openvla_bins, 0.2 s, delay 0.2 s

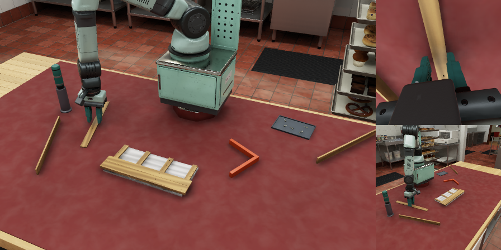R -367 -25 1382, -7 81 59, 99 11 -3, 29. Camera 811, -1 -81 -59

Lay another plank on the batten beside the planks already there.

128 129 130 128 128 128 95
